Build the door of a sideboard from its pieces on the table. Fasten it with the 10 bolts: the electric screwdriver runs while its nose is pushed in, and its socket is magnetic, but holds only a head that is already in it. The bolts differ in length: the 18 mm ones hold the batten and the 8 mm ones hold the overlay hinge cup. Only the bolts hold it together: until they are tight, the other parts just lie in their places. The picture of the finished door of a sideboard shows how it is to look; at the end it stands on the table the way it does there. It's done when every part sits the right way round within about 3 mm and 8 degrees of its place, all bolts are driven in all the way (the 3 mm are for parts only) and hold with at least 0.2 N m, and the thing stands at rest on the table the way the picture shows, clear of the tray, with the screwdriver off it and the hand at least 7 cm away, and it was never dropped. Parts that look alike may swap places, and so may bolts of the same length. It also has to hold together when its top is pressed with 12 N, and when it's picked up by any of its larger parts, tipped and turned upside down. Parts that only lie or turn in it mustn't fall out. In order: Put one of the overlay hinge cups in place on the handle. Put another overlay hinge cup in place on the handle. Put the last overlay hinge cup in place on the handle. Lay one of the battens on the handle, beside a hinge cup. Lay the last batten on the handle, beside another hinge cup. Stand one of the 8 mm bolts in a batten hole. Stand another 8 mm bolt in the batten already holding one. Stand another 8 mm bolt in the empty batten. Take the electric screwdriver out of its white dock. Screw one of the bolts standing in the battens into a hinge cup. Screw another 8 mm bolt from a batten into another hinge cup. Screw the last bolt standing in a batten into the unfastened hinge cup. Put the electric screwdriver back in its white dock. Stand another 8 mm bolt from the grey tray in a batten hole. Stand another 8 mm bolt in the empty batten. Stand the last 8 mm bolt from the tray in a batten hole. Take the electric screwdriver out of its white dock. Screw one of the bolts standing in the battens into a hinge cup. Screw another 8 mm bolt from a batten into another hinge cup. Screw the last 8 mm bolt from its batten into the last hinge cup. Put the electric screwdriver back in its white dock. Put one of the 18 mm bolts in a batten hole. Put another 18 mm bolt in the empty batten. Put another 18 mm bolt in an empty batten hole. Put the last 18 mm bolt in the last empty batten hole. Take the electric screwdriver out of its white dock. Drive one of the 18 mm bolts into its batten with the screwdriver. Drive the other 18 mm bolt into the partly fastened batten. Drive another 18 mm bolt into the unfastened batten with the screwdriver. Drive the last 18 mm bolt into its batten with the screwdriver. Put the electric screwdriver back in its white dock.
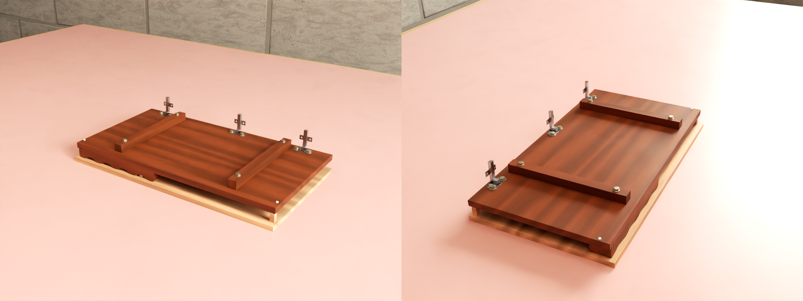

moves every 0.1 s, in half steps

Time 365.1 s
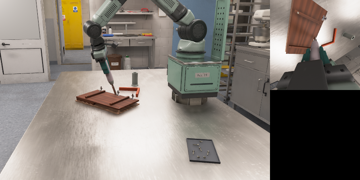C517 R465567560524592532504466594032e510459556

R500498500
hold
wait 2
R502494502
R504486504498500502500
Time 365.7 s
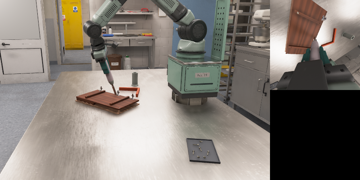C517 R466567560523592533504466594032e511459555

R508478510492500506500
R511472518486500511500
R491474516483500513500
R458480506484500511500
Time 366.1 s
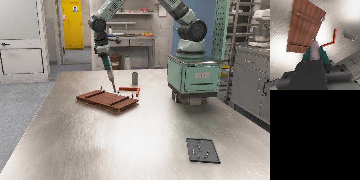C517 R466563563517595525506474596032e515452561

R422482497481500513500
R404484494479502515500
R398482494477500517500
R408484493479500515500
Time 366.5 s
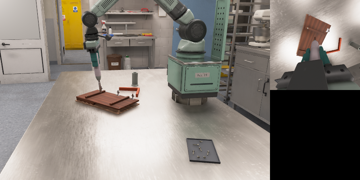C517 R449559562507599511508489599032e510455567

R422488493483500513500
R436496494486500511500
R460504497
R484506497496500504500
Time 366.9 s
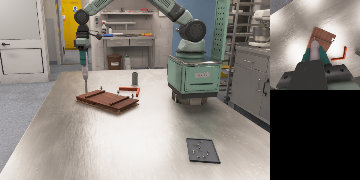C517 R435558561500600501508499600032e506459572

R498506498
hold
hold
R500498500
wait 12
R502498500
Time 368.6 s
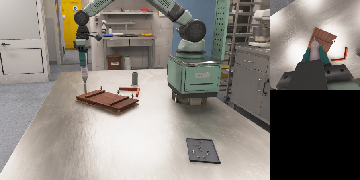C517 R435560561499600500509500600032e506460572

R506500500
R508502500
R510502500
R510504500
